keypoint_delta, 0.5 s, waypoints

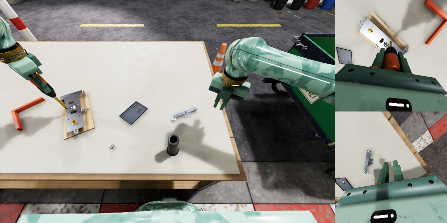R 198 403 317, 0 100 0, 87 0 -50, 14. L -464 351 360, -2 100 -3, -84 0 55, 36. Base. Camera 525, 0 81 58, 100 0 0

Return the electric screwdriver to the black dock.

R499500501501500499501500499 L500499501529500480471500518
